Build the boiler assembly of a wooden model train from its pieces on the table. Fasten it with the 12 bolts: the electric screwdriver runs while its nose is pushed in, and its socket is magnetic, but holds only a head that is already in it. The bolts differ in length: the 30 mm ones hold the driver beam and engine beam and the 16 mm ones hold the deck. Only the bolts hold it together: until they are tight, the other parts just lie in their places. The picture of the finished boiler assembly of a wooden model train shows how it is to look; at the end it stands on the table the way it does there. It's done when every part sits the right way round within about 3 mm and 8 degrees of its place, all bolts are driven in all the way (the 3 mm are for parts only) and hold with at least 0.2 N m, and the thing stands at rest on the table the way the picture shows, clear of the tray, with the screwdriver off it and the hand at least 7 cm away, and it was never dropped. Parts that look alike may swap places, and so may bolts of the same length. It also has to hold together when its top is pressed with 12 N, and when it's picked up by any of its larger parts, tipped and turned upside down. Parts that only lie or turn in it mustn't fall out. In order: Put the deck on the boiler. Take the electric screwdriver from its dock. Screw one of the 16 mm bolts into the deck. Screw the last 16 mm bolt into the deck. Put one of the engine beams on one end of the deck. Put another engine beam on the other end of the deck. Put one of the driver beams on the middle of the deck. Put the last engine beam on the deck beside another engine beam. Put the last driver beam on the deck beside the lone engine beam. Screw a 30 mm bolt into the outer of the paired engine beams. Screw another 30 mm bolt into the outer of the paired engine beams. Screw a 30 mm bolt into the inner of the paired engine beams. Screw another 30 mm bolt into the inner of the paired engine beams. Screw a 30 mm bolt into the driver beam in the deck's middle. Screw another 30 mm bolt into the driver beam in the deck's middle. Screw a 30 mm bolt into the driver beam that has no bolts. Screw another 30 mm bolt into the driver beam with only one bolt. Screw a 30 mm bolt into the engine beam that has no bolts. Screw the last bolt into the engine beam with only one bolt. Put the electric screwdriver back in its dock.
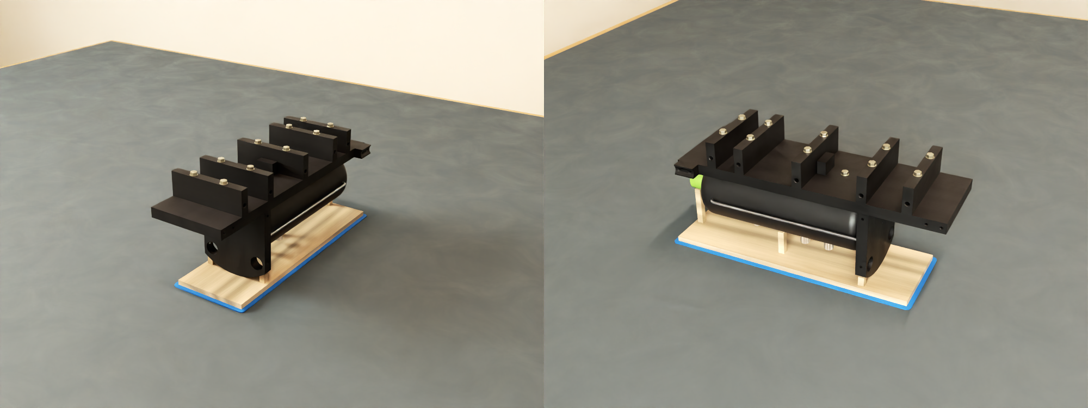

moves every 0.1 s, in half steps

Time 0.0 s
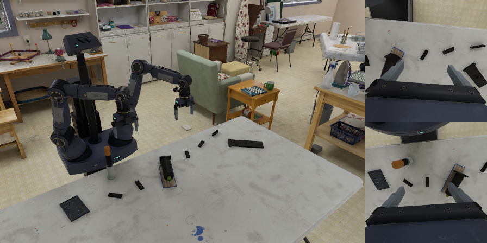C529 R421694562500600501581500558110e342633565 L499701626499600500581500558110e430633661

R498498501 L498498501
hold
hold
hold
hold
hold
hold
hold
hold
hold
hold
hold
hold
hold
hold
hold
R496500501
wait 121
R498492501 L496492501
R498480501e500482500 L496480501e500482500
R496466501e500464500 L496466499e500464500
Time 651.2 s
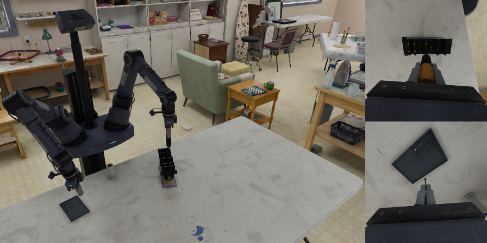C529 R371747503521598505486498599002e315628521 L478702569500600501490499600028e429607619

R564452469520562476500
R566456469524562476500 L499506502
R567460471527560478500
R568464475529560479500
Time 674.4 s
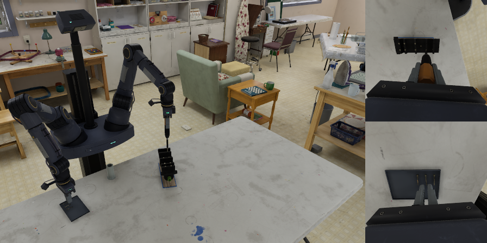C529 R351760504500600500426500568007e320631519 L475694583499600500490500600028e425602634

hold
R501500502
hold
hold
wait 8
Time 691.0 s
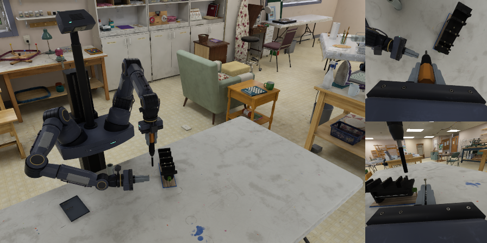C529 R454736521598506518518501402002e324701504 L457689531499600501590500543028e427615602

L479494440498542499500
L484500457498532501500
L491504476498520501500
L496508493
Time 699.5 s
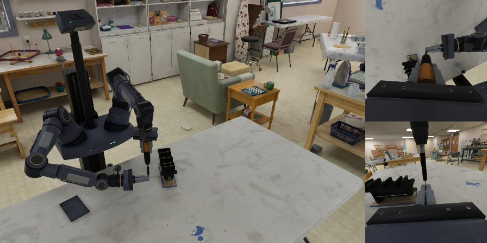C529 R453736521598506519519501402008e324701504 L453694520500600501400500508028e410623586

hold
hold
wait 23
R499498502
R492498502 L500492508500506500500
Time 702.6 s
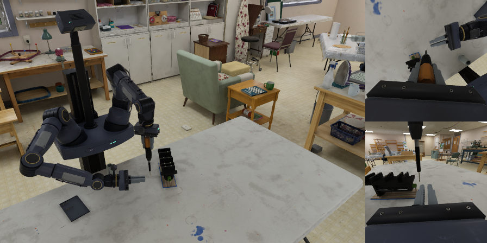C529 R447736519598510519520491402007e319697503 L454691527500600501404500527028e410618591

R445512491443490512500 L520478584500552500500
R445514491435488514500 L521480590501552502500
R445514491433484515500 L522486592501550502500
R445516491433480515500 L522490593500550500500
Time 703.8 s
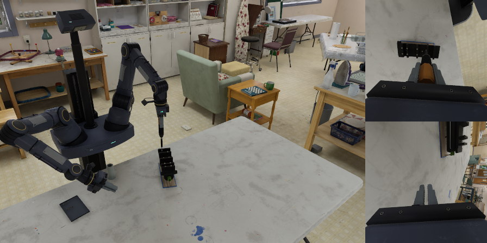C529 R410747511574565515564424513007e310655507 L467692580500600500486500599028e422601637

R439516490447454519500 L501512512500510500500
R441514490451452518500 L499506504
R441512490454448519500
R440514488456446521500 L498498501500500500500
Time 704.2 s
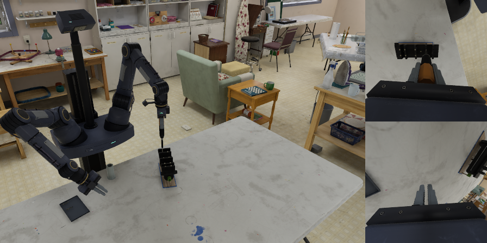C529 R397751508560579512558447562007e314643511 L467694582500600500490500600028e423601637

R442514487458444520500
R440514488460442522500
R437514489465442522500
R437514491469440521500
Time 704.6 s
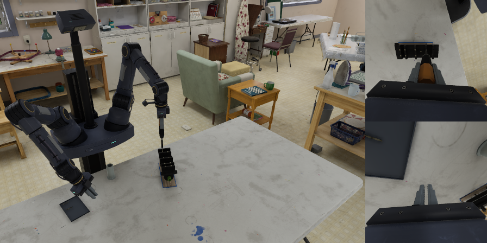C529 R383754505541591509528478593007e319636515 L467694582500600501490499600028e423601637

R437514489471438521500
R439512490475438522500
R441510490477438523500
R440510488480434524500
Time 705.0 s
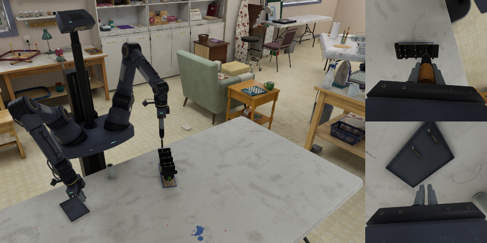C529 R370757502523597505481499598007e322632518 L467694582500600501490499600028e423601637

R443510489484436525500
R447510490488442522500
R452508493491450519500
R465504495494464514500
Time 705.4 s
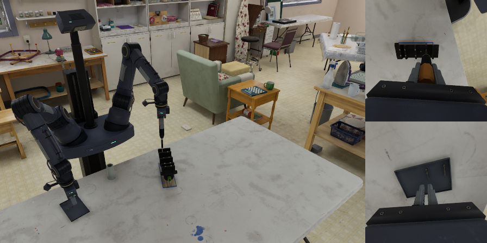C529 R358760500505600502440501580007e324632518 L467694582500600501490499600028e423601637

R479502498496478509500
hold
R496500501499498502500
hold
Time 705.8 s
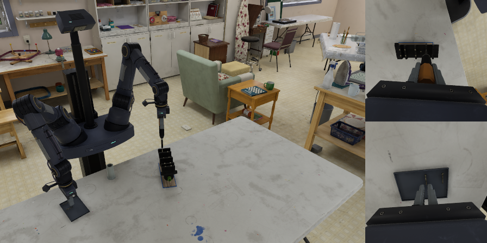C529 R355760499500600500432500574007e326631519 L467694582500600501490499600028e423601637

hold
hold
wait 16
R500502500
R498508501 L501498502
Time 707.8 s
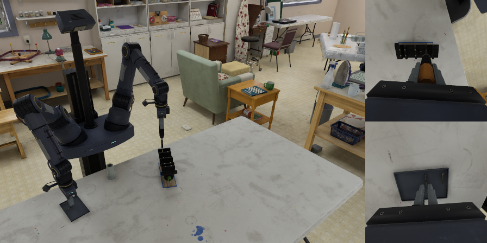C529 R355760499500600500432500574007e326632519 L467694582500600501490499600028e423601637

R496514501
R496518501
R498518501 L498498501
R498512501 L499500502
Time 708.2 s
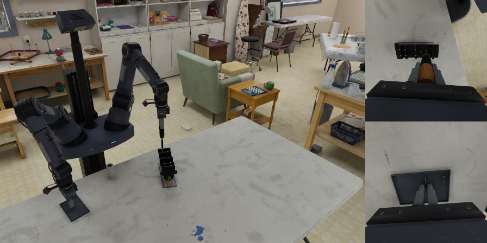C529 R355764499500600500432500574007e327634517 L467694582500600500490499600028e423601637

R498506501 L499502502
R500506500 L501502502
R500506500 L501502502
R499504502 L499502502
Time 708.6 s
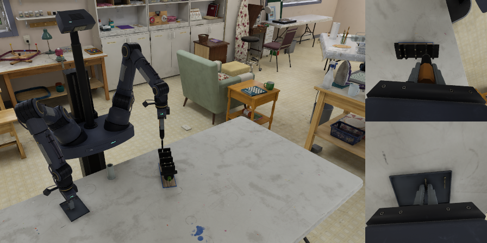C529 R355766499500600500432500574007e328636516 L467695581500600501490499600028e423601636

R499502502
L499502502
R500500500
hold
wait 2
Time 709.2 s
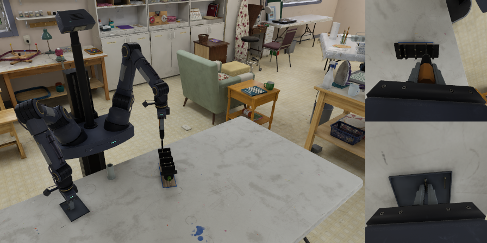C529 R355766499500600500432500574007e328636516 L467695582500600501490499600028e423601636

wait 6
L499498502
L499494502
L499492502
L499492502
hold
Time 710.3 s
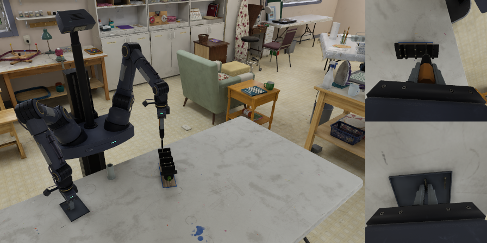C529 R355766499500600500432500574007e328636516 L467694582500600501490499600028e423601637

R499500502
L499498502
L499500502
L499502502
L499502502
L499502502
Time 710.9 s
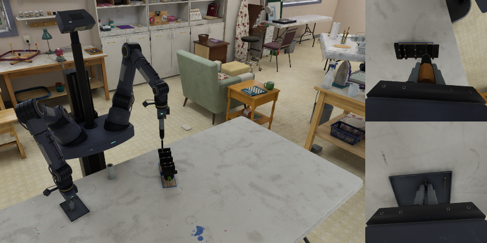C529 R355766499500600500432500574007e328636516 L467695582500600500490500600028e423601636

hold
L498500501
hold
hold
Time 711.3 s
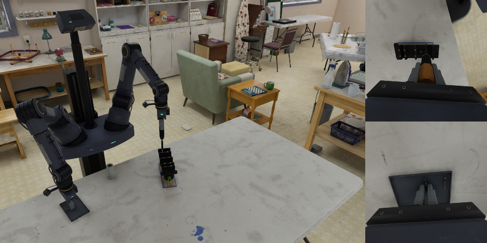C529 R355766499500600500432500574007e328636516 L467696582500600501490499600028e423601636

hold
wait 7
R498500501500500500493 L501498502
L501502502
L499508502
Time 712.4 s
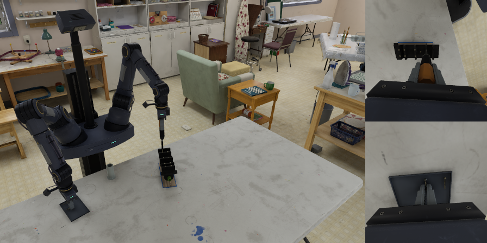C529 R355766499500600500432500574004e328636516 L467696582500600501490499600028e423601635

L499514502
L499514502
L498510501
L498506501
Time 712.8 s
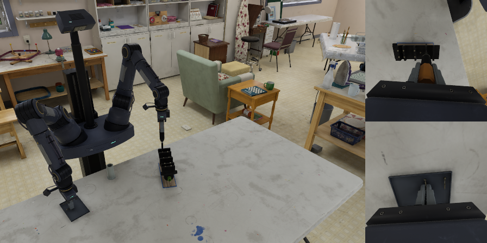C529 R355766499500600500432500574002e328636516 L467700582500600501490499600028e424602634

L499504502
L499502502
hold
L498498501
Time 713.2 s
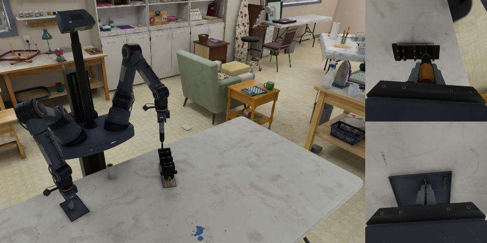C529 R355766499500600500432500574002e328636516 L467701582500600501490499600028e424602633

hold
hold
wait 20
R501496502 L498500501
R501492502 L498502501
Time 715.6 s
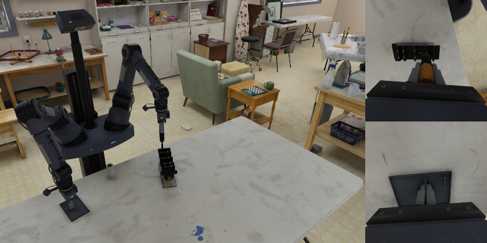C529 R355766499500600500432500574002e328636516 L467701582500600501490499600028e424602633

R503484503501508496500 L498504501
R507478502502516493500 L501506502
R516474504505530488500 L501506502
R525472507506542484500
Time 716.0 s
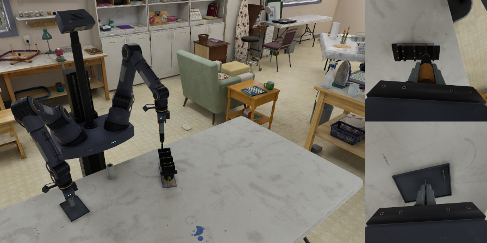C529 R357761499507600502446502584002e324633517 L467702582500600501490499600028e424602632

R532474510509550481500 L499504502
R541476513512556478500
R549476513516560477500
R555478511519558478500
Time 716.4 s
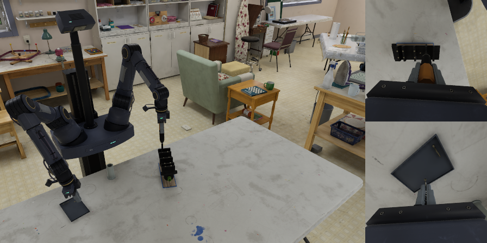C529 R367756502524597505486498599002e319632518 L467702582500600501490499600028e424602632

R560478512521558479500
R562478514523558479500 L501506502
R565478515528558480500
R565478517529556479500
